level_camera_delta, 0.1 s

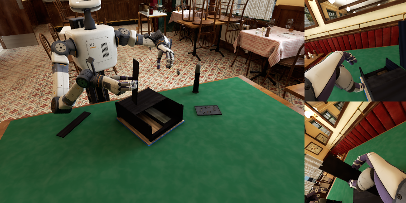R -111 385 771, 86 12 49, 48 14 -87, 36, tips 13 22 124, 24 71 125, 7 74 125, -10 43 56, -22 42 51. L 49 400 968, -15 82 -55, -64 34 69, 69, tips 15 -5 124, 24 -89 126, 6 -89 125, -10 -40 66, -21 -40 59. Base. Camera 1441, -2 55 83, 100 4 0

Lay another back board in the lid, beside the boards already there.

R503490516501495492485t505527491i498488497m499485495r500500500l500500500 L481496485493503517501t500500500i500500500m500500500r500499500l500500499 B500500500
